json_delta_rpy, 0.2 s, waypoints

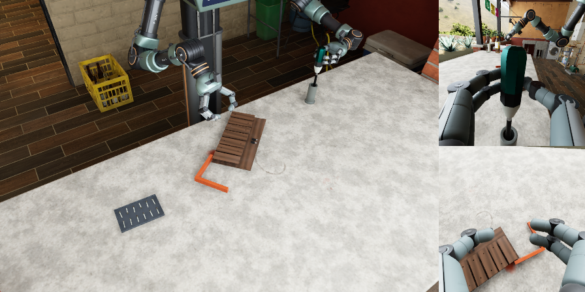R 549 -283 259, 69 13 -71, 19 -98 0, 47, tips 0 -32 130, 12 32 131, -12 32 131. L 409 292 227, 15 -99 -1, -99 -15 0, 28, tips 0 23 145, 12 -21 146, -12 -22 146. Base. Camera 1264 -750 964, -60 38 -70, 53 85 0

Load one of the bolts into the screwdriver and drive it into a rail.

{"right": {"position": {"x": 0.2, "y": 0.0, "z": -0.1}, "thumb": {"thumb_x": 0.0, "thumb_y": -0.6, "thumb_z": 0.0}, "index": {"index_x": 0.0, "index_y": -0.4, "index_z": -0.1}, "middle": {"middle_x": 0.0, "middle_y": -0.4, "middle_z": -0.1}}, "left": {"position": {"x": 4.3, "y": -7.2, "z": 52.2}, "rotation": {"roll": -1.6, "pitch": 0.4, "yaw": 0.0}, "grip": 0.10, "thumb": {"thumb_x": 0.0, "thumb_y": -27.9, "thumb_z": -12.0}, "index": {"index_x": 0.0, "index_y": 22.9, "index_z": -8.9}, "middle": {"middle_x": 0.0, "middle_y": 20.7, "middle_z": -7.7}}, "base": {"forward": 0.0, "left": -0.1, "turn_left": 0.0}}
